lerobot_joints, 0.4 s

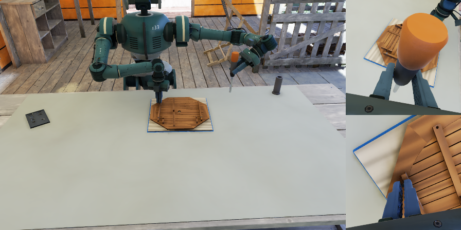R joints 70 4 -89 102 -109 94 113, 324 66 40, 0 -1 -100, 28 96 -1, 5. L joints 35 82 -21 77 -45 98 -80, 406 442 247, 13 -79 -60, -99 -17 1, 29. Torso joints 324. Base. Camera 1610 95 793, -83 3 -55, 5 100 -1
{"right_j1.pos": 70.0, "right_j2.pos": 4.2, "right_j3.pos": -88.6, "right_j4.pos": 102.1, "right_j5.pos": -109.4, "right_j6.pos": 94.4, "right_j7.pos": 113.4, "right_grip.pos": 5, "left_j1.pos": 34.9, "left_j2.pos": 82.4, "left_j3.pos": -21.1, "left_j4.pos": 77.3, "left_j5.pos": -45.5, "left_j6.pos": 97.9, "left_j7.pos": -80.0, "left_grip.pos": 27, "t1.pos": 324.5, "forward.pos": 0.0, "left.pos": 0.0, "turn_left.pos": 0.0}

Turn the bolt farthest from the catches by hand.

{"right_j1.pos": 70.9, "right_j2.pos": 4.2, "right_j3.pos": -89.4, "right_j4.pos": 102.2, "right_j5.pos": -108.7, "right_j6.pos": 93.6, "right_j7.pos": 105.0, "right_grip.pos": 4, "left_j1.pos": 34.9, "left_j2.pos": 82.5, "left_j3.pos": -21.0, "left_j4.pos": 77.3, "left_j5.pos": -45.4, "left_j6.pos": 97.9, "left_j7.pos": -80.0, "left_grip.pos": 0, "t1.pos": 324.6, "forward.pos": 0.0, "left.pos": 0.0, "turn_left.pos": 0.0}
